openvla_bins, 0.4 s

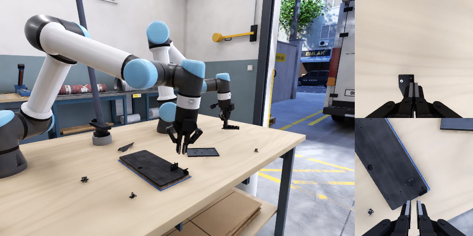R 16 103 716, -12 94 30, 98 7 18, 10. L 299 27 1248, 13 95 27, 63 -29 72, 0. Camera 379, 0 -98 -22

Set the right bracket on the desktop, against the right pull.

118 105 120 138 216 173 30 84 134 69 121 110 89 0
